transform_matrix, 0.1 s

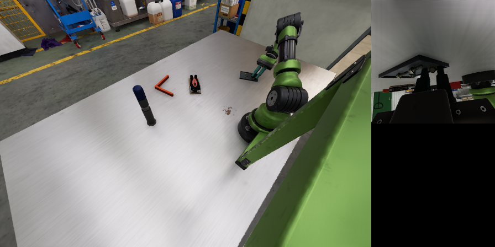R 202 -350 22, 2 74 -67, -100 3 0, 18. Camera 29 451 532, 38 -38 -84, -70 -71 0
matrix: -0.023 -0.999 0.022 0.202 -0.675 0.032 0.738 -0.350 -0.738 0.002 -0.675 0.022; gripper: 0.018

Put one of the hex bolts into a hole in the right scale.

matrix: -0.024 -0.999 0.022 0.202 -0.676 0.032 0.736 -0.350 -0.737 0.003 -0.676 0.021; gripper: 0.016
